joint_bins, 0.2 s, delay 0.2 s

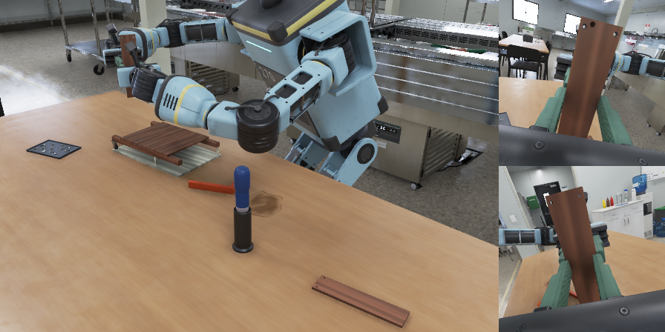R joints 108 51 -81 95 -8 47 -90, 545 -94 299, 1 100 0, 100 -1 0, 30. L joints 98 29 -67 92 -37 35 -68, 545 -60 297, 0 -100 0, -100 0 0, 42. Torso joints 374. Base. Camera 777 1259 619, -37 -82 -44, -91 42 0

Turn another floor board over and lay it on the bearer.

128 126 128 128 128 127 128 70 128 128 128 128 128 128 128 79 128 128 128 128
